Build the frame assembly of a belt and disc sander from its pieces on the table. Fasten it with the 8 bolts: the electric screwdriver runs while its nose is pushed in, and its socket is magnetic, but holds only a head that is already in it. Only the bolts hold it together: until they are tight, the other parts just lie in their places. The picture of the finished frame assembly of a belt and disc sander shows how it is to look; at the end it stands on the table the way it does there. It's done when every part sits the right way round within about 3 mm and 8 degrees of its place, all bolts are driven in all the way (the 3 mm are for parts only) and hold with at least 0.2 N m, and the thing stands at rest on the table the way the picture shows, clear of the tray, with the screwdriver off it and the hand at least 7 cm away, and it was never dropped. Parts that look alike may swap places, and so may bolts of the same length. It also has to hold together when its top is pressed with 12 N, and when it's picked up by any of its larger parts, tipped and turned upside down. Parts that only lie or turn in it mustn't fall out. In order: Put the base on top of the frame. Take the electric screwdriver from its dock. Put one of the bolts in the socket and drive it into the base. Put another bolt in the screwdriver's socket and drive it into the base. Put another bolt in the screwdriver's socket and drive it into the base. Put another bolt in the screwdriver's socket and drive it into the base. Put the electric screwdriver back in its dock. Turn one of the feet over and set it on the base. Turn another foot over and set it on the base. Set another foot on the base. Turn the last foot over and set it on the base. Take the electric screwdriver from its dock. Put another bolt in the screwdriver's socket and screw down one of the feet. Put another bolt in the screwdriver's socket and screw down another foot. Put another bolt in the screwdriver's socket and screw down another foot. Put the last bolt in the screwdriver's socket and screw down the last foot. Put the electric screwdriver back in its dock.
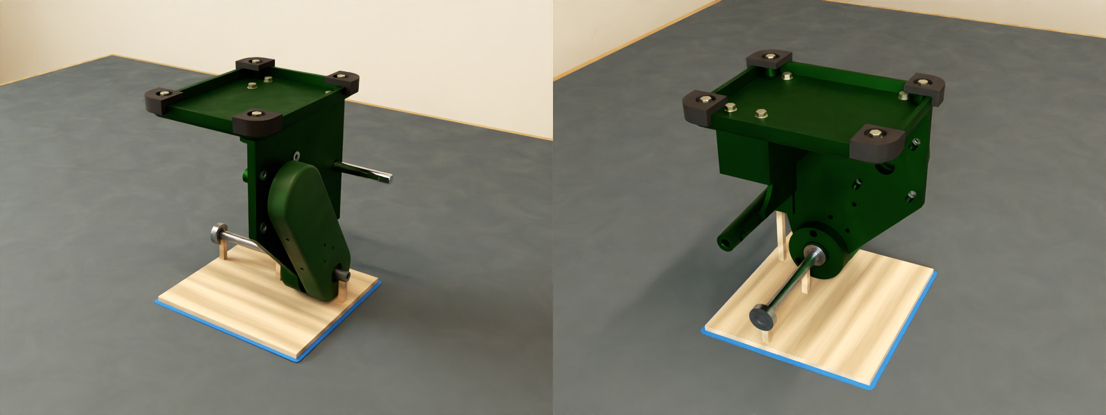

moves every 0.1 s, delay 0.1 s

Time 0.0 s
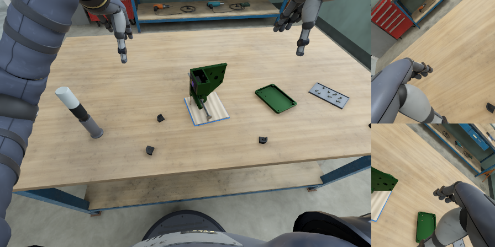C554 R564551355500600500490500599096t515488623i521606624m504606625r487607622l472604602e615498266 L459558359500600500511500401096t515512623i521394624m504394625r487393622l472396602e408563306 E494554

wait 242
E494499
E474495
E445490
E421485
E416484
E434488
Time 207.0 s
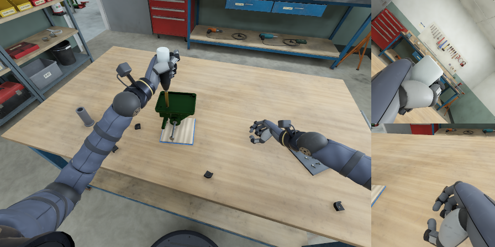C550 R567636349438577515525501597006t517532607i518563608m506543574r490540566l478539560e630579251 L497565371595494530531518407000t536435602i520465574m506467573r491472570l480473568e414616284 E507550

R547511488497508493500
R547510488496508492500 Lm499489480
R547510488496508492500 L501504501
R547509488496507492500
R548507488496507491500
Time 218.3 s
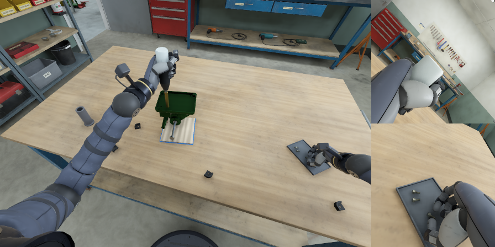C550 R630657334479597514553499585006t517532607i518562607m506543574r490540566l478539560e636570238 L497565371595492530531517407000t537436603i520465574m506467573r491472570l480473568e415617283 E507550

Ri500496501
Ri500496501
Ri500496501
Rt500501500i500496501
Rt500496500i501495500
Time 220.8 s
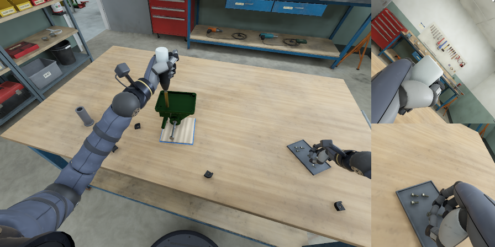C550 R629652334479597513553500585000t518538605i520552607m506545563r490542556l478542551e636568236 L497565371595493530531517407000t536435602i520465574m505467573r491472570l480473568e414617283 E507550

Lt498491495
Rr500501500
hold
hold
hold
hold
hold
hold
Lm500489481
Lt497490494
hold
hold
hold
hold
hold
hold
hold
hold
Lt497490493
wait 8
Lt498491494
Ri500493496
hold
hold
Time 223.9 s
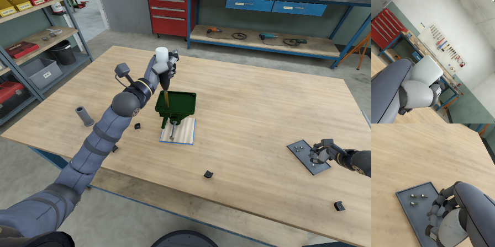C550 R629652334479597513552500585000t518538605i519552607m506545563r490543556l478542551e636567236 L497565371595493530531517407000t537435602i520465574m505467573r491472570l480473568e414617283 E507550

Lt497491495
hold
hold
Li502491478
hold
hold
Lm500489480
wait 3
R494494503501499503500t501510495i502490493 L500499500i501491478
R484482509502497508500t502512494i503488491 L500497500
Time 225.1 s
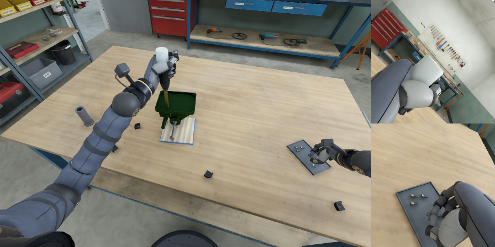C550 R629652334478597513552501585000t518538606i519552607m506545563r490543556l478542551e636567236 L496565371595493530531517407000t536436603i520465574m506467573r491472570l480473568e414617283 E507550

R475476514503496512500t502514493i503486490 L500494500
R469476517504495516500 L500489500
R465478517505494518500 L501483499
R464480516505494518500 L501481499m499489481e498490511
R462482514505494518500 L504474496
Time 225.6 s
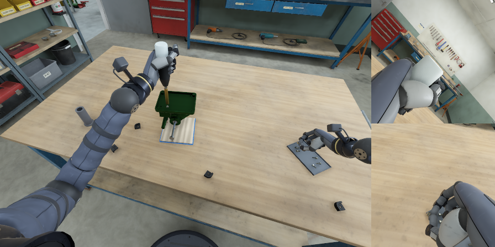C550 R612640342452586516543507590000t518539606i519552608m506545563r490543556l478542551e636566238 L497560371595492530531517407000t536436603i520465574m506467573r491472570l480473568e415616285 E507550

R460483512505495518500 L511467490
R460484509504495518500 L519464484500499501500
R459485506504494518500 L526465480e529495521
R458486505505494518500 L530468478
R456487503505495518500 L531472476
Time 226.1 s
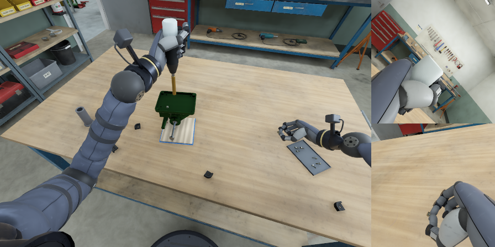C550 R586629348422561515528512595000t518539606i519552608m506545563r490543556l478542551e634574243 L508541363595492531532517407000t536436603i520465574m505467573r491472570l480473568e428612296 E507550

R456487501504495518500 L533478474501499500500e531492516
R456488498504494518500 L536484473e520486518
R456488496505494518500 L537492472e512483518
R456487494505495518500 L537501472e509484516
R456486491505495518500 L535511474500500501500e506487512
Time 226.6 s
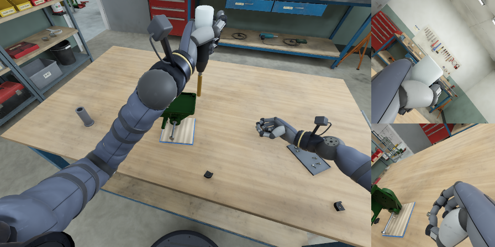C550 R561621347405530510514511598000t518539606i519552608m506545563r490543556l478542551e628588244 L527535348594491532533518407000t536436603i520465574m505467573r491472570l480472568e439606304 E507550

R456486489504495518500 L531521477e506497503
R456485488504494518500 L523526482m500489481
R458485487505494518500e472539494 L515525488500500501500t498490494e506514488
R459484485505495518500e466541491 L508517493
R459483484504495517500t501513493e463539491 L503507497
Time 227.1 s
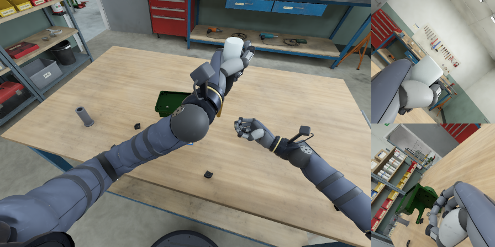C550 R539613341400499502502506600000t518539606i519552608m506545563r490543556l478542551e618603242 L539546340594491532534519408000t536436603i519465574m505467573r491472570l480472568e442609302 E507550

R463482486504495515500
R470480489503496511500i503486489
R479481493502498506500
R488485497501499503500 Lt497490493r498486478
R495491499
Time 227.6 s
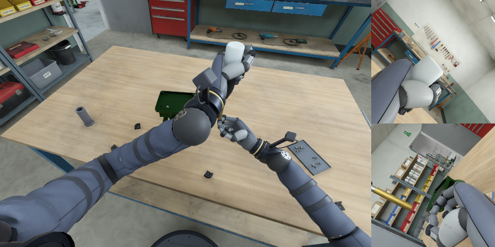C550 R523601335402478495495500600000t518539606i519552608m506545563r490543556l478542551e604617240 L539547339594491532533519408000t537436603i519465574m505467573r491472570l480472568e443610301 E507550

R498496499
L500499500500500501500
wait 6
Lt497491494
hold
hold
Li502491478
hold
hold
Lr499486478
hold
hold
hold
hold
Lr498486478
hold
Rt501512493
hold
hold
hold
hold
Li501491478
hold
hold
Lt498491495
R500497500
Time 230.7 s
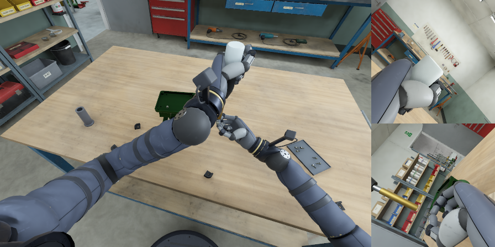C550 R523600335403478495495500600000t518539606i519552608m506545563r490543556l478542551e604616241 L539547339594491532533519408000t536435602i519465574m505467573r491472570l480472568e443610301 E507550

R501494500500500499500
R501492500
R501491500
R500492499
R499493499
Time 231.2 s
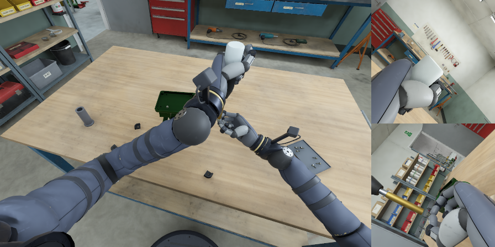C550 R523596335402479495495500600000t518539606i519552608m506545563r490543556l478542551e607614242 L539547339594491532533519408000t537436603i519465574m505467573r491472570l480472568e443610301 E507550

R500495500 Ll499488480
R500497501i503485488
Lt497490494
R499499499 Li502491478
hold
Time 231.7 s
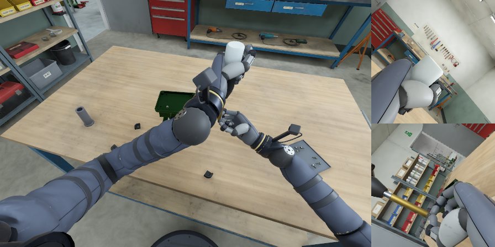C550 R523595335402479495495500600000t518539606i519552608m506545563r490543556l478542551e607614243 L539547339594491532533519408000t536436603i520465574m505467573r491472570l480472568e443610301 E507550

R499499498
R500499498 Ll498488480
R501499499 Lt497490493
R501499500 Lr498486479
R500499501
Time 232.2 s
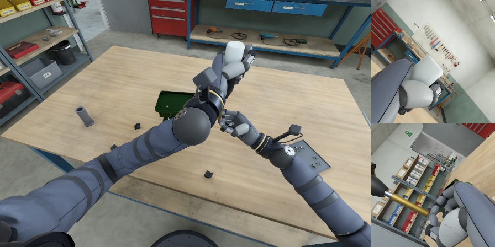C550 R523595334402479495495500600000t518539606i519552608m506545563r490543556l478542551e607614242 L539547339594491532533519408000t536436603i520465574m505467573r491472570l480472568e443610301 E507550

hold
Lm500489481
R499499499
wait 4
Li501491478
hold
hold
hold
R500499500500497500500t501512494 L500500498500503500500t497491494
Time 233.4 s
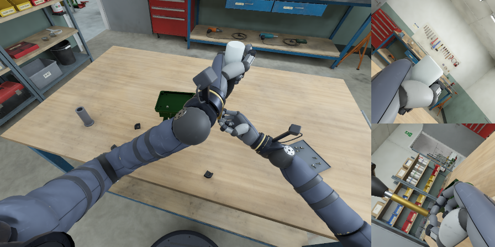C550 R523594335402479495495500600000t518539606i519552608m506545563r490543556l478542551e607614242 L539547339594491532533519408000t536435602i519465574m506467573r491472570l480472568e443610301 E507550

R499499501500491500500e503494513 L501500496500509500500
R498499502500486500500 L501500495500514501500
R498499501500484500500 L500500494500516500500
R498499500500484500500 L500500494500516500500
R499498500500485499500 L500499493500515500500
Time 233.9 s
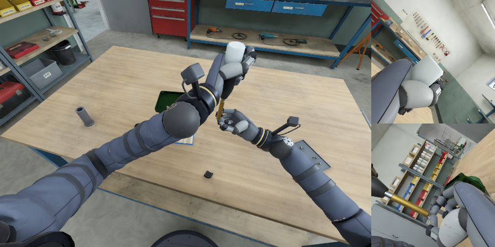C550 R523595334405479477477500597000t517539606i519552608m506545563r490543556l478542551e607612250 L540547336599492514516519403000t536435602i519465574m506467573r491472570l480472568e434607303 E507550

R500498500500485499500 L500499493500515500500e475482509
R500498501500485500500 L500500493500516500500i502491478
R499498502500484500500 L499501494500516500500
R498499501500484500500t502513493 L498501494500516500500
R498498501500485500500 L498500494500516499500
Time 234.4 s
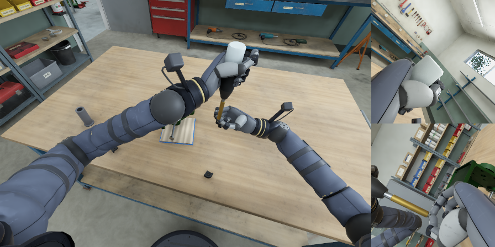C550 R523594334417479448446500584000t517539607i519552608m506545563r490543556l478542551e603608265 L540547331598493482484519403000t536435602i520465574m506467573r491472570l480472568e419594309 E507550

R499498500500485499500 L498500494500516500500
R499498500501487499500e485498519 L499500495500512500500t498491495
Rt502512493i502489493 L499501498501506499500
R500498499500498500500t502511494i502490494 L500501499501502499500
R501499498m500500501r500500501
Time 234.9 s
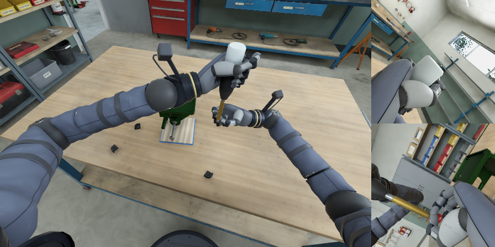C550 R523594334429479432431500572000t517541605i520550606m506545563r490543556l478542551e598607273 L539548328592492463464519408000t537435602i520465574m506467573r491472570l480472568e413584312 E507550

Rt502512493l500500501 Lr499486479
R500500500t502513493i502489493 L500500500500500500500
Rt502512493
Rt502509494i502491494
Rt501506496i501493496m500500501r500499501l501499501
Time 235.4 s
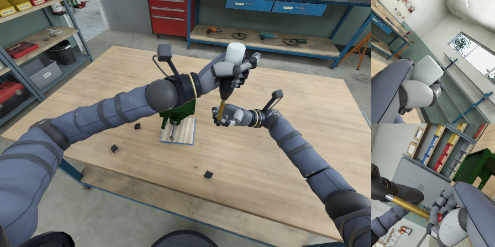C550 R523594334430479432430501572000t517542606i520550607m506545564r490543557l478542552e597607273 L539548328592491463465518408000t537436603i520465574m506467573r492472570l480472568e413585312 E507550

R500499499t501504498i501496498m500499503r500499502l501499502 L500499499r498486479
Rm500499504r500498503l501499503
Rm500499504r500499503 Lt497490494
Rm500500503l500499502
Rr500500502 Li501491478m500488481
